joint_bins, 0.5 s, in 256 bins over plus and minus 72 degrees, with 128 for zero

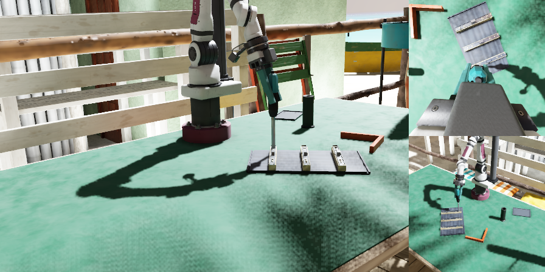R joints 4 0 139 12 26 -42, 320 10 172, 34 10 -94, 27 -96 0, 27. Camera 1165 -850 396, -78 56 -26, 60 80 -5

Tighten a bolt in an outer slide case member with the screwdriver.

135 132 120 131 140 115 1
